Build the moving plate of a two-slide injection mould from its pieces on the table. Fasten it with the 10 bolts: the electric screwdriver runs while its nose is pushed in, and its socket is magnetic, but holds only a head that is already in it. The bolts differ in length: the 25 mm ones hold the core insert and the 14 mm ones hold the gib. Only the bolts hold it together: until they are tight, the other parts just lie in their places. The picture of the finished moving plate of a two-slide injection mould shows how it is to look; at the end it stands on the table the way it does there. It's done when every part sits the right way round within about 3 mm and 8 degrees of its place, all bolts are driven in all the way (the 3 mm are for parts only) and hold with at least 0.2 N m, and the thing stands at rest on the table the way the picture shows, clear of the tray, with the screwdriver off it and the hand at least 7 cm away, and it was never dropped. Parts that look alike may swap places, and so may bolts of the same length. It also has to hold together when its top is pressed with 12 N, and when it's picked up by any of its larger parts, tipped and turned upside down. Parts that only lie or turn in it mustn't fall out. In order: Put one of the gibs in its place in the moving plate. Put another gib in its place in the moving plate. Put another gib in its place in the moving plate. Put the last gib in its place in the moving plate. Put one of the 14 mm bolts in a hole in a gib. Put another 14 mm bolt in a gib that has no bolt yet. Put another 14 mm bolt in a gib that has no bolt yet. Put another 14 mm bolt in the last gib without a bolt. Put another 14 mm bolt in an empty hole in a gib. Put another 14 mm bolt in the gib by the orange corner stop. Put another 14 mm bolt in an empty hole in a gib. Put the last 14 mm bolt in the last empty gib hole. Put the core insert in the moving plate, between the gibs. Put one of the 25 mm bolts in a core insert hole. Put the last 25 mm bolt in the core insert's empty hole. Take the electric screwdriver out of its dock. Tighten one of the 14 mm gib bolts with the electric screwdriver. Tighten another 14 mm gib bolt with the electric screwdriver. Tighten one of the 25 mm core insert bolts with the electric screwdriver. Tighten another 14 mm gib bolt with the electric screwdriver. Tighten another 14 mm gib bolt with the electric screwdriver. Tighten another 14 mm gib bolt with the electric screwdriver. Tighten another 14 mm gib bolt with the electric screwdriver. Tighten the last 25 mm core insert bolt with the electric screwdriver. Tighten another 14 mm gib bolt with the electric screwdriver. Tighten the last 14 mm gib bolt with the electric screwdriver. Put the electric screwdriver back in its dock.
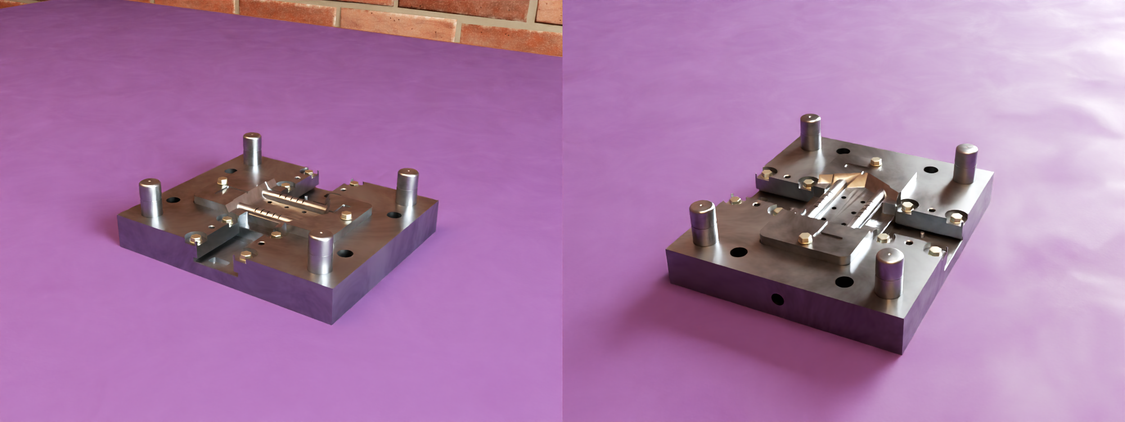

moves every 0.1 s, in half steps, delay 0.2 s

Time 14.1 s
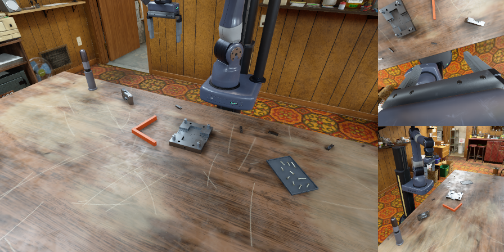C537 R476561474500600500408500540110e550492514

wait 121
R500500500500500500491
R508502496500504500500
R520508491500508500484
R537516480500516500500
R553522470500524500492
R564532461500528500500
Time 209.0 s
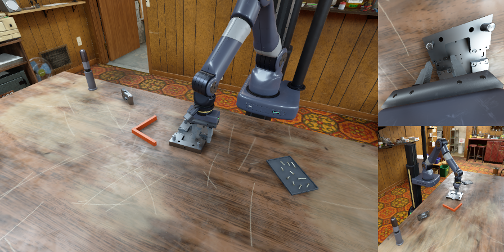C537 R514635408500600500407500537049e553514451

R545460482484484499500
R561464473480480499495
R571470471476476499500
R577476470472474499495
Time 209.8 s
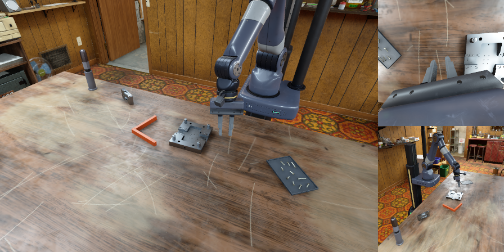C537 R537622399505596474401508510023e568503460

R573498473474476499500
R567502475476478499496
R561504477478478497500
R555508479480480497500
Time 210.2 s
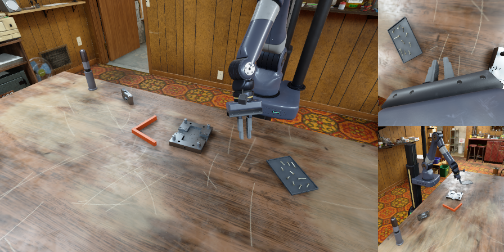C537 R553621393512590457401509490015e573501461

R553510480480480499500
R553512480480480499500
R555514477480482499500
R553518478480482499500
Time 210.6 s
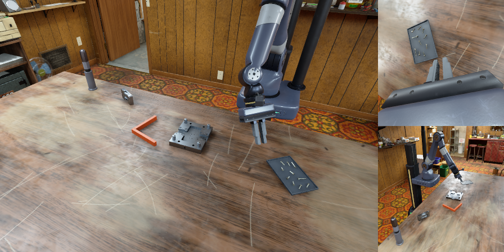C537 R566623388521582447404507473011e574502457

R553522480480482499500
R549526482482482499500
R539528484486486499500
R526528489490492498500
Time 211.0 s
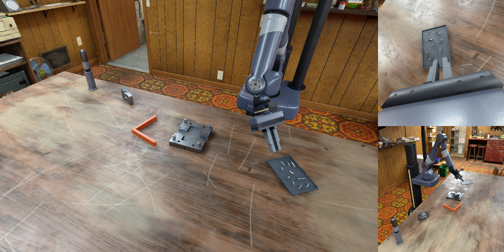C537 R578627384530573439409503460011e574506450

R514522495494496500500
R504514498
hold
hold
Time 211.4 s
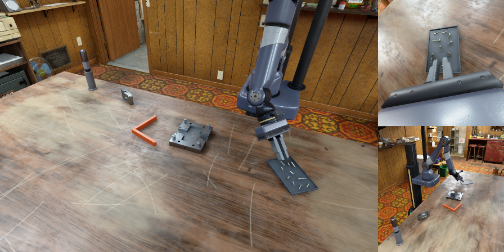C537 R584633381534568436412500453011e573512441

R500500502
R500500502
hold
hold
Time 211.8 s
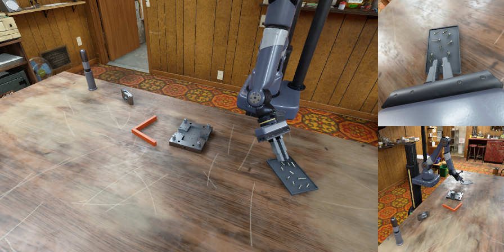C537 R584634381534568436412500453011e573513440

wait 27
R498504500
R498508500
R500510500
R500510502
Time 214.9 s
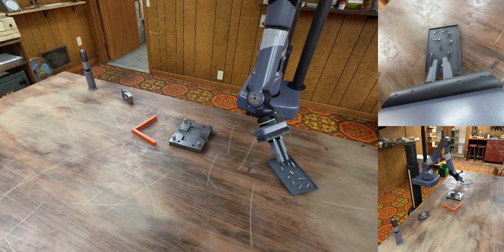C537 R584635381534568436412500453011e572513440

hold
hold
R500500500500500500489
hold
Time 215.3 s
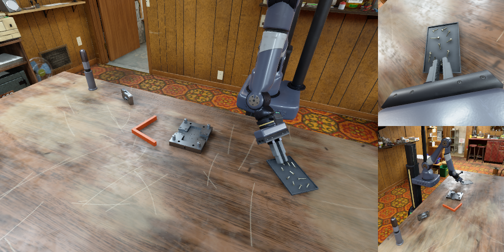C537 R584636381534568436412500453011e572515439

hold
hold
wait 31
R500496502
R500490502
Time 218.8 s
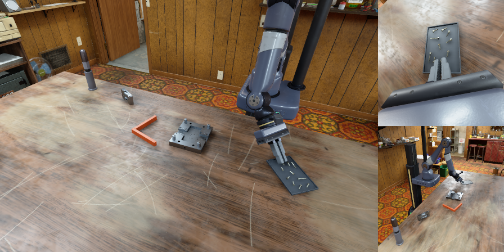C537 R584637381534568436412500453006e572515438

R496480504500498502500
R488472507502498502500
R478468511504496504500
R467468516508494508500
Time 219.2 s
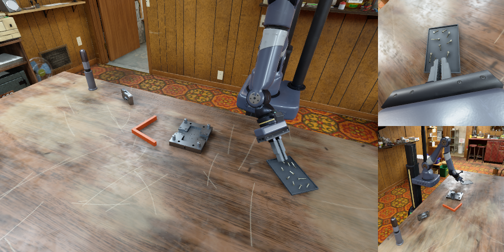C537 R583634381534569436412499452006e572513440

R457472518511492512500
R449476518513490513500
R445478519513488515500
R439480523515488515500
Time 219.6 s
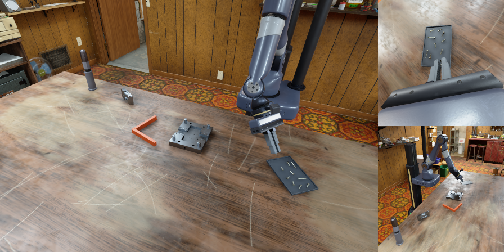C537 R576627384533575443415497447006e572507449

R433482527517488517500
R427482527517486519500
R421484532519484519500
R413486534521484521500
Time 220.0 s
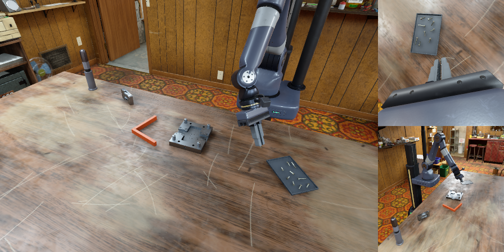C537 R561623389528584454421493439006e571504456

R410490536521482523500
R410494540523482525500
R408498540523482525500
R408502536523482525500
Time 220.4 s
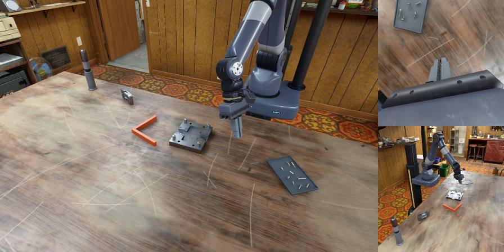C537 R542621396518594471431491428006e567503459

R406504536523482525500
R408504536523482523500
R410510536523480523500
R412516536523480525500
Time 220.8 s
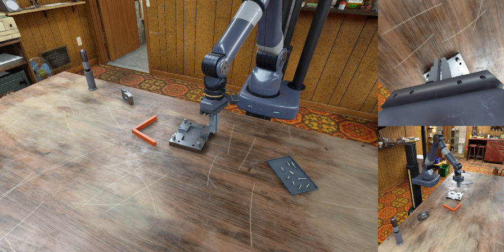C537 R522621404503599488442492419006e562506458

R420522536521482523500
R429528529517484519500
R449528520513488515500
R471526515508492510500
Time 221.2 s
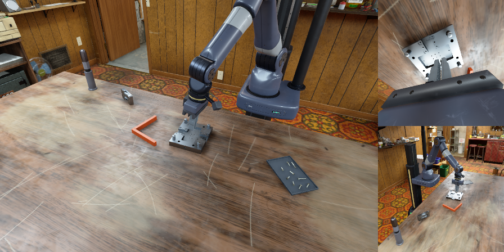C537 R503624411487599504455497411006e556510455

R486520509
R496514502
hold
R502502500
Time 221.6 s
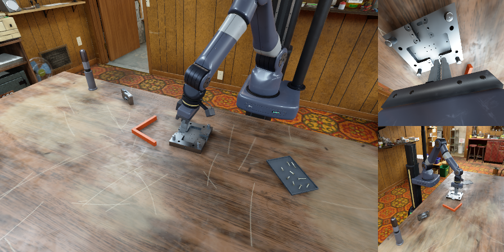C537 R496629414481598508459499409006e552514453

hold
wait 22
R500500500500500502500
R500504500
R502506500
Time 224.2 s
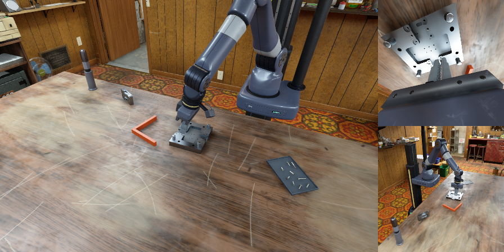C537 R496630414480598508459499409006e551514452

R502506500
R502504500
R500504502
R500502502
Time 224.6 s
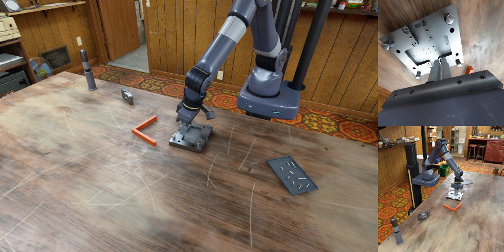C537 R496632413480598508459499409006e551515452

R500502502
R500502502502500502500
R498502502504500508500
R500500500505502514500
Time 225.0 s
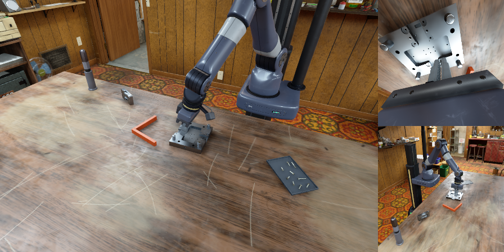C537 R496632413480598508459499409006e551515451

R500500500507500520500
R502502500511500526500
R502502502511500528500
R502502502511500526500
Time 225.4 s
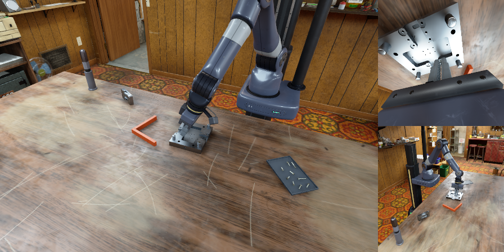C537 R496633413468594513459498409006e553516449

R504502500511500526500
R502502500509500522500
R502500500505500514500
hold
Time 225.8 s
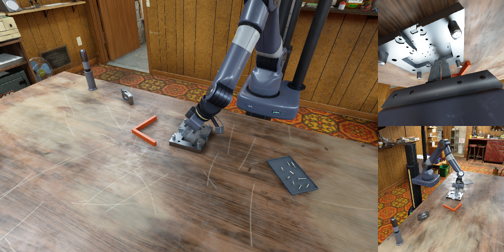C537 R497633413450584520459498409006e557517444

hold
R500500502
hold
hold
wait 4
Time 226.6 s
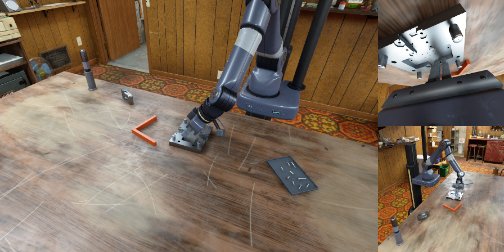C537 R497634413447582521459497409006e558518442

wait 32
R500498502500500500515
R500498502500500500507
hold
hold
hold
hold
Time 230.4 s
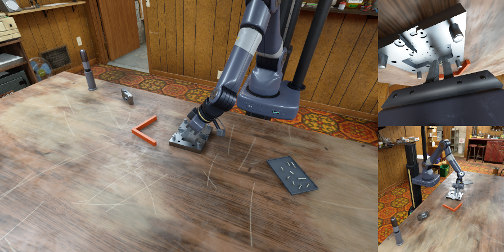C537 R497633413447582521459497409013e558518442

hold
R502494500
R502488500
R508478498500498496500
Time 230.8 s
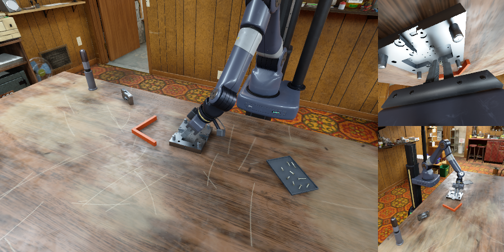C537 R497633413447582521459497409013e558518442

R516472493500496492500
R527468485501492488500
R539468478501488480500
R551472470503486474500
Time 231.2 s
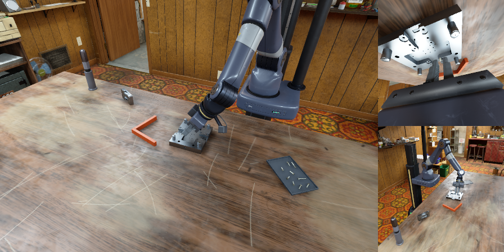C537 R499629412449584520461499408013e559515444

R558476465503484470500
R564484465503482468500
R566488465503480468503
R566490465502480466500
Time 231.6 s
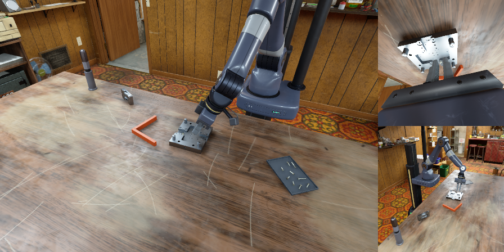C537 R509624406463591518471507405013e564511447

R564490463502482466496
R562492463503482468500
R560494463503482468500
R562496463505482468500
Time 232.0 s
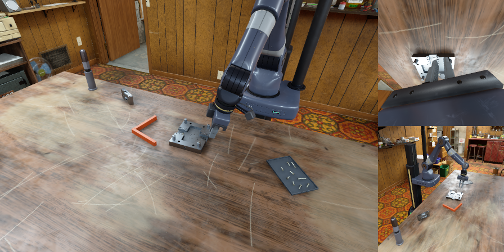C537 R524621398484597516488514402016e566511446

R562498463505482468500
R564500465502482466500
R565502467502482466500
R562504465503482468500
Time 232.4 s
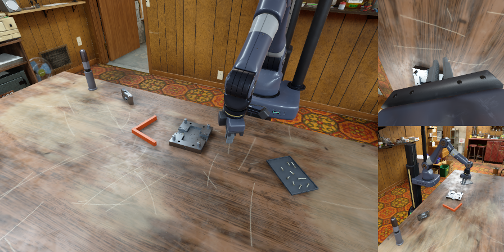C537 R538620390505598519506518402012e567515441

R564506465503482468500
R564508465503482468500
R564508465503482468500
R566510463503482468500
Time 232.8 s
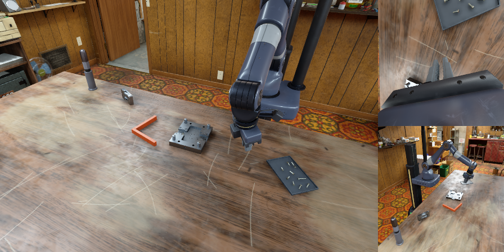C537 R552621382526594523524517404012e567521433

R564514463503484468500
R564518463502482466500
R564520463502482466500
R558524465503484470500
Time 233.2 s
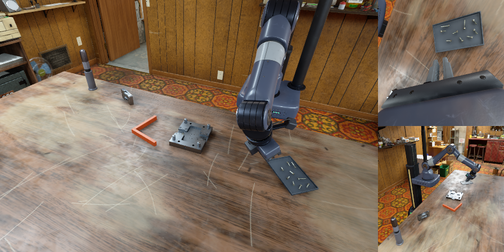C537 R566624374543585531540512409012e567532424

R553526472503486474500
R541526480501490480500
R528524489499494486500
R514520495500496492500
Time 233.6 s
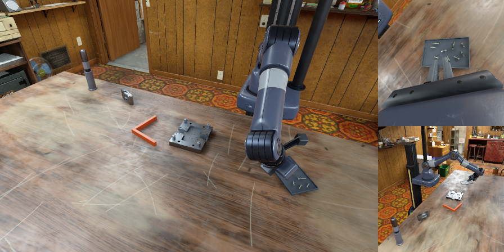C537 R579629366557572539554504416012e569548414

R504514500
R500506502
hold
hold
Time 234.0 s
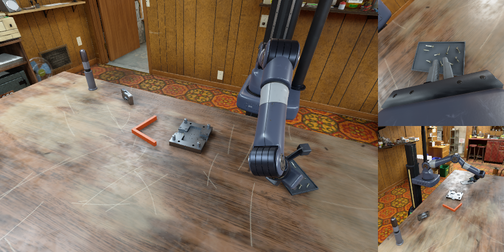C537 R583634364560568542557500418012e570555412

hold
hold
hold
hold
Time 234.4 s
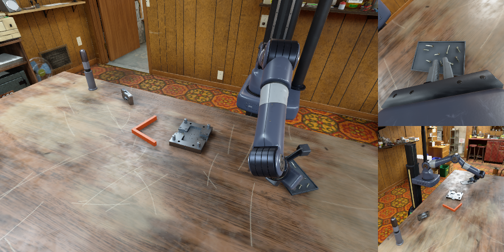C537 R583634364560568542557500418012e569555412

hold
hold
hold
hold
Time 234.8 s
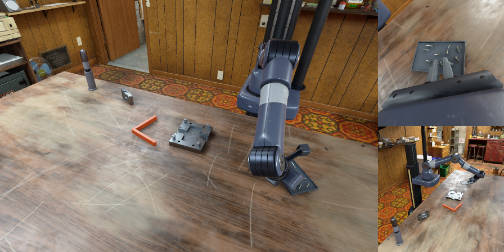C537 R583634364560568542557500418012e569555412

hold
hold
hold
hold
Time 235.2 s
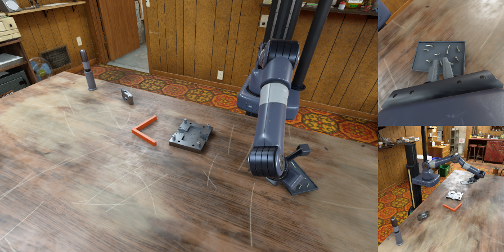C537 R583634364560568542557500418012e569555412

hold
hold
hold
hold
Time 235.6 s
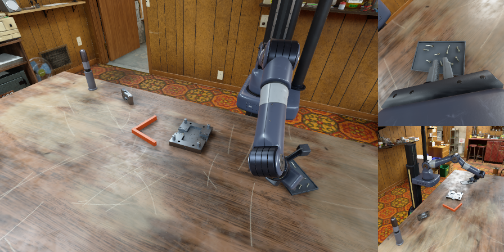C537 R583634364560568542557500418012e569555412

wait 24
R498502504
R498506504
R498508504
R500508504
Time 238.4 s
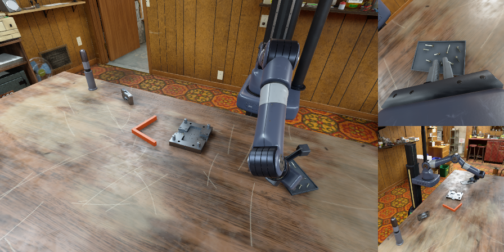C537 R583635364560568542557500418012e569555412

hold
R500500502
R500500502500502500488
hold
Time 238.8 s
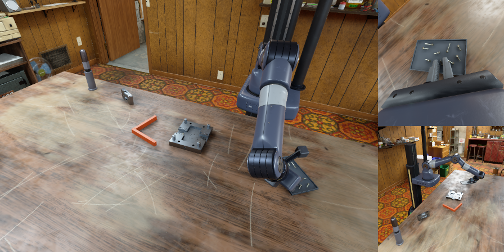C537 R583636365560568542556500417012e569555411

hold
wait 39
R500496502
R500490502
R496482504
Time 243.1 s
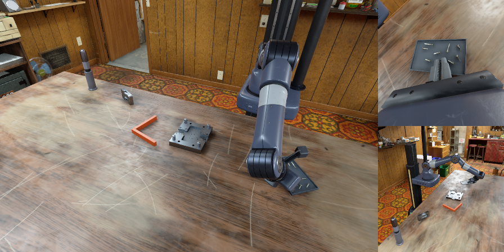C537 R583636365561568541556501417006e569555412

R492474508498504504500
R483468515498510508500
R471464521499514514500
R459466528501520520500
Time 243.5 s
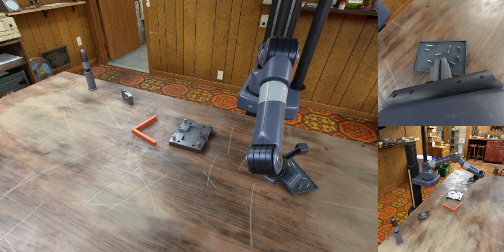C537 R582633365560569540555501416006e569552413

R451468532499524524500
R446472535499524526500
R444476535499526526500
R446480535499526526500
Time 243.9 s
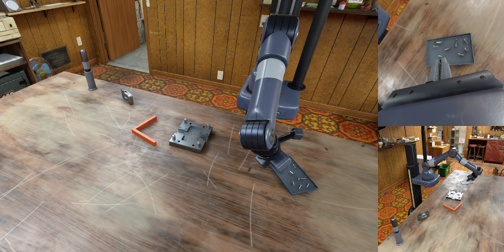C537 R574626370555577531541507409006e567537421

R448484534499526528500
R448486534501526528500
R448488534501526526500
R446492537499526526500
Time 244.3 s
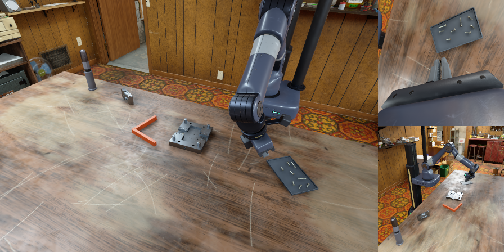C537 R562622378544588520520512403006e566525431

R446494539499526526500
R446494537499526526500
R446496537499524528500
R446500537499524528500
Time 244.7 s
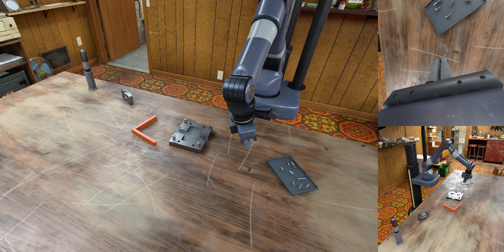C537 R550620385529595513498514401006e565516439

R446502535499526526500
R446504535499528526500
R444506535499526528500
R446508535501526528500
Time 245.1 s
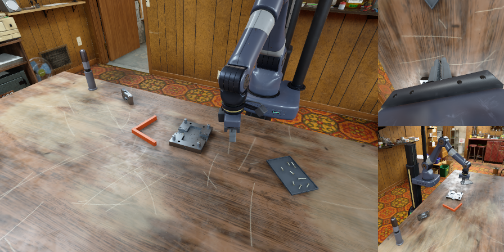C537 R538620392512599508476510403006e566511446

R448510534501526526500
R450514534499524526500
R453520530499522524500
R463524524499518518500
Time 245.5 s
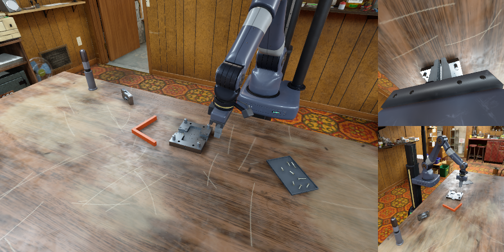C537 R526623400493600507456503410006e565509449

R477526517501512512500
R488522511500508508500
R496514504
R500508502
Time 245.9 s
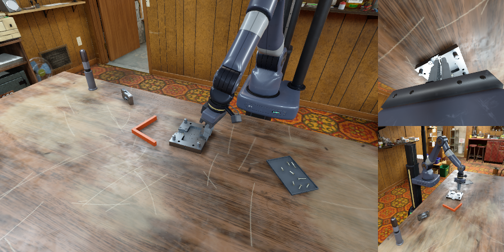C537 R518628405480598508444496417006e563510449

hold
hold
hold
hold
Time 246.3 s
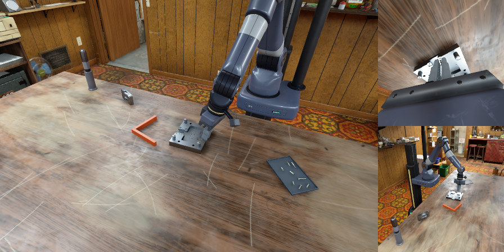C537 R517630405479597509443495418006e562511448

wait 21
R500500502
R500504502498504500500
R500506502
R500506500
R500504500
R500504500
